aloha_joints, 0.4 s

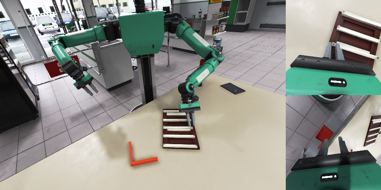R joints 79 77 -94 112 -76 64 -152, 483 -357 189, 0 41 -91, 0 91 41, 33. L joints 45 39 -68 92 24 -62 59, 688 229 38, 60 4 -80, 2 -100 -3, 13. Torso joints 688. Base. Camera 1260 6 643, -84 -5 -55, 1 99 -11
[0.788, 0.673, -1.187, 1.598, 0.416, -1.078, 1.038, 0.12, 1.378, 1.351, -1.643, 1.957, -1.333, 1.114, -2.645, 0.30, 0.688, 0.000, 0.000, 0.000]

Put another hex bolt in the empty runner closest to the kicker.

[0.797, 0.680, -1.178, 1.615, 0.434, -1.094, 1.036, 0.12, 1.377, 1.351, -1.643, 1.957, -1.333, 1.113, -2.645, 0.30, 0.688, 0.000, 0.000, 0.000]
